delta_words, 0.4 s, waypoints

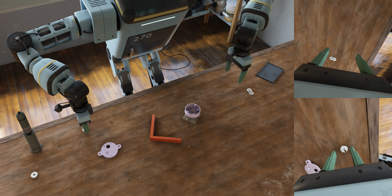R -263 933 735, -1 100 1, -41 -1 91, 44. L 417 834 971, 0 100 -1, -44 1 90, 84. Base. Camera 1727, 1 72 70, 100 -1 0

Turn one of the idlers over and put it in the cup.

R left 2 down 9 away 2 close 1 L near 1 tipleft 1 B500500500
